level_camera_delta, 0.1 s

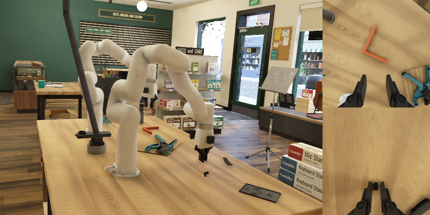R 247 500 1487, 0 100 0, 83 0 56, 17. L -67 332 2036, 0 100 0, 81 0 -58, 41. Camera 1293, 1 17 99, 100 -6 0

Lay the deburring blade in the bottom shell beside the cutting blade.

R500500500500500500484 L500500500
